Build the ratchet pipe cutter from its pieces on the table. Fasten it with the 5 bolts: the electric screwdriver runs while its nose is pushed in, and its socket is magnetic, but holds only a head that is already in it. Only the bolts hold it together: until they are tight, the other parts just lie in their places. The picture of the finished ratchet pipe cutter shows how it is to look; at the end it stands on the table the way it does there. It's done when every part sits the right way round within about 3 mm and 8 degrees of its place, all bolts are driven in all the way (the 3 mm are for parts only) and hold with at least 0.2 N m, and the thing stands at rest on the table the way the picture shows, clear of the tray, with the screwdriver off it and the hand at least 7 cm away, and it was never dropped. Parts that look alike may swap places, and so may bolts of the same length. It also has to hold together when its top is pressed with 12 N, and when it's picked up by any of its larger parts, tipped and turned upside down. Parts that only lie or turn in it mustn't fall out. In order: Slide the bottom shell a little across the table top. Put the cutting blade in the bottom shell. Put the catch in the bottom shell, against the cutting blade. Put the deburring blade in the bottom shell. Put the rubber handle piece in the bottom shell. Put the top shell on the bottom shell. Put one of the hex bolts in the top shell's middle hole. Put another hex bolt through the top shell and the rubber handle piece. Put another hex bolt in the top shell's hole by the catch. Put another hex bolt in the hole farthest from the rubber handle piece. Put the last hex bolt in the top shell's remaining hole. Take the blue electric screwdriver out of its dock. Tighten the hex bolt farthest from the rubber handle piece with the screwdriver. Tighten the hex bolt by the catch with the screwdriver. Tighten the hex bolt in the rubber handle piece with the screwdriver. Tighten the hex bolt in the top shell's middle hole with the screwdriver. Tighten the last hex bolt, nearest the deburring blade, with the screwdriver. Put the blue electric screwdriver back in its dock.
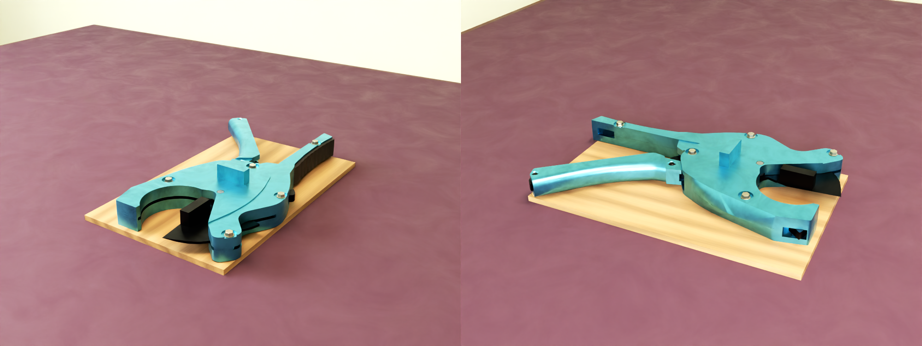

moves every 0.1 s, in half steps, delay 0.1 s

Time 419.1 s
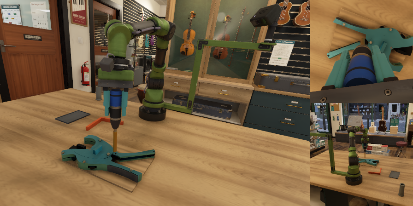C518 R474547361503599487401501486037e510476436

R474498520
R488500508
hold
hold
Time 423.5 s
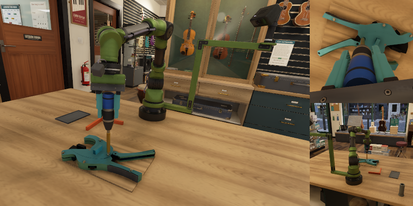C518 R470552363503599487401501486037e508476436

R500504500
R502502500
R502500500
hold
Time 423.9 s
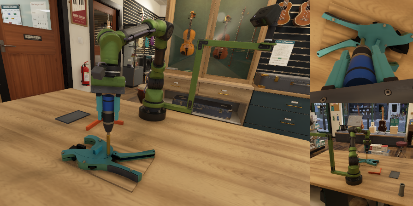C518 R470553363502599487401500486037e508477435

hold
hold
hold
hold
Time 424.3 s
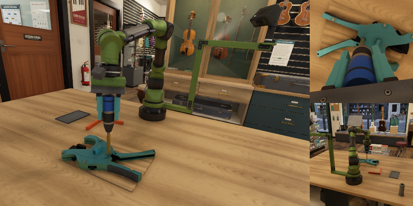C518 R470553363502599487401500486037e508476435

hold
R500500500
R500502500
R500504500
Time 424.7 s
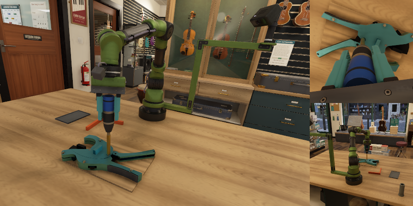C518 R470553363502599487401500486037e508477435

R500504500
R500506502
hold
hold
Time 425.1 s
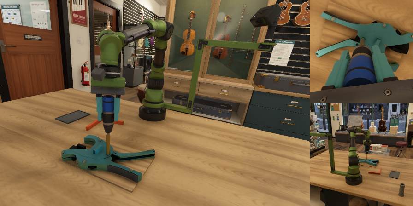C518 R469554364502599487401500486037e508477435

R500506500
hold
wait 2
R502506500
hold
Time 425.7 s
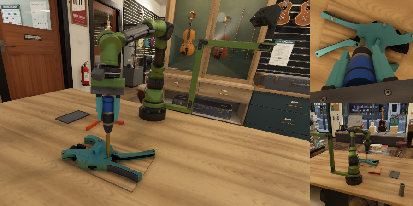C518 R469554364502599487401500486037e508477435

hold
hold
R500508500
hold
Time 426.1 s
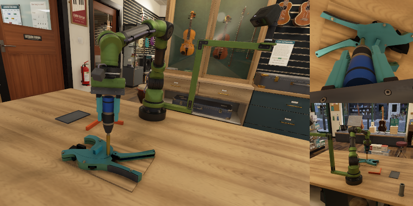C518 R469554364502599487401500486037e508477435

R502506500
hold
hold
R500508500
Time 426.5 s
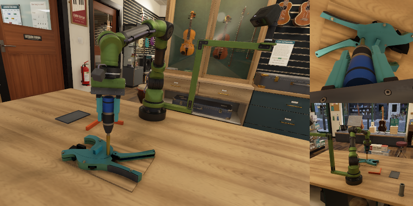C518 R469554364502599487401500486037e508477435

hold
hold
hold
hold
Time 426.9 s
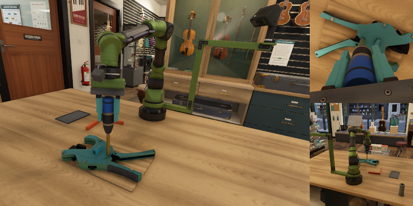C518 R469554364502599487401500486037e508477435

hold
hold
hold
hold
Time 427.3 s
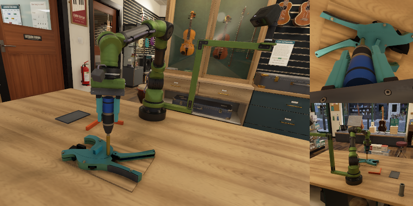C518 R469554364502599487401500486037e508477435

R502508500
hold
R502506500
hold
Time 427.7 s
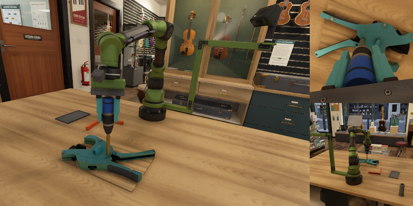C518 R469555364502599487401500486037e508477435

hold
hold
R500508500
hold
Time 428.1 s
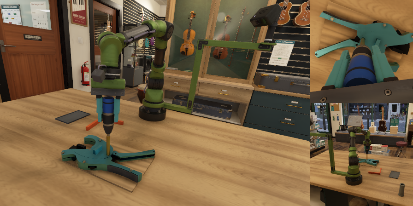C518 R469555364502599487401500486037e508477435

hold
hold
hold
R502508500
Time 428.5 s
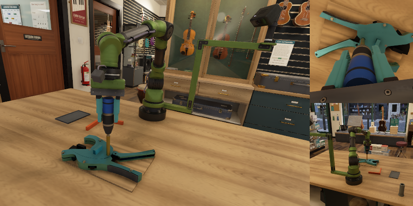C518 R469555364502599487401500486037e508477435

hold
hold
hold
hold
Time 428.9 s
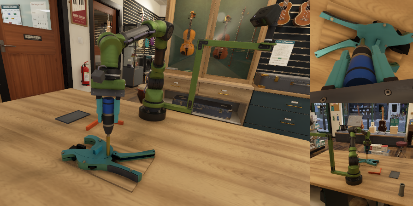C518 R469555364502599487401500486037e508477435

hold
R500508500
hold
hold
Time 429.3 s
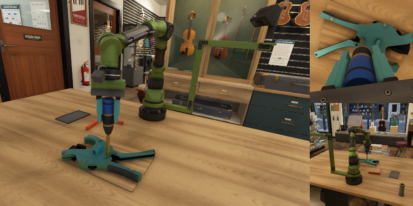C518 R469555364502599487401500486037e508477435

hold
R502508500
hold
hold
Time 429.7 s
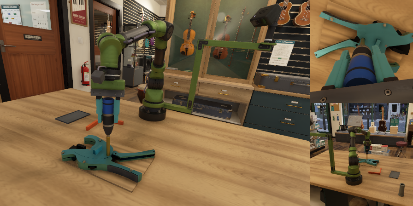C518 R469555364502599487401500486037e508477435

hold
hold
hold
R500508500
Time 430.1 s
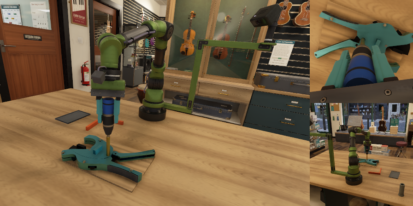C518 R469555364502599487401500486037e508477435

hold
hold
hold
hold
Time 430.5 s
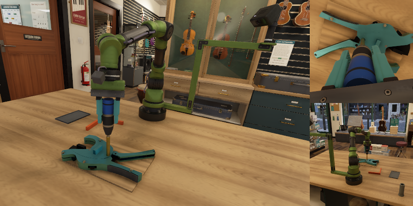C518 R469556364502599487401500485037e508477435

Re491498505
hold
hold
hold
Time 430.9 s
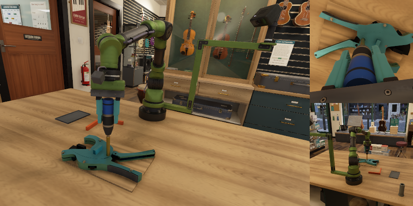C518 R469556364502599487401500486037e506477435

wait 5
R502504500
R502502500
R502498500
R502492500
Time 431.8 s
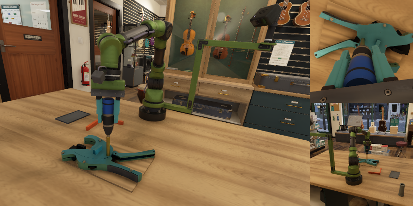C518 R469555363502599487401500486037e507476435

R502484502
R500470502
R494464511
R482468523
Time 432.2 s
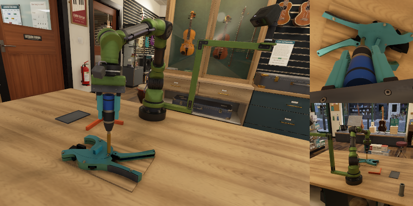C518 R470551364503599487401501486037e507476437

R470476544
R459486562
R456492570
R458496568
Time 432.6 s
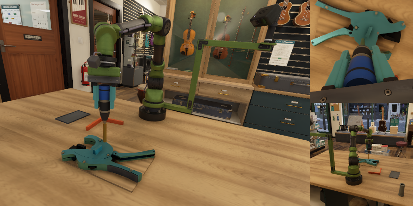C518 R462547376502599486401500486037e504471446

R464498557
R475500538500500500500
R486498520
hold
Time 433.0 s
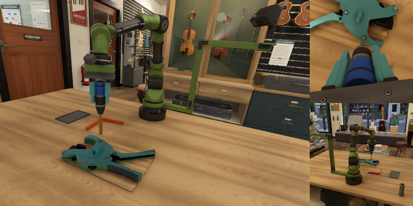C518 R456547385503599486401501486037e503469450

R500498502
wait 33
R500500500
R498504498
R499510496
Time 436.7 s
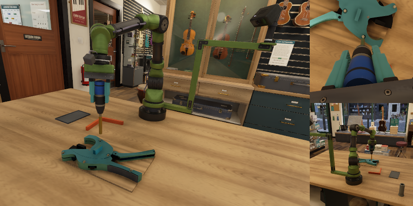C518 R456547385502599486401500486037e502469451

R501514494
R501516494498500500500
R501516496
R500512498
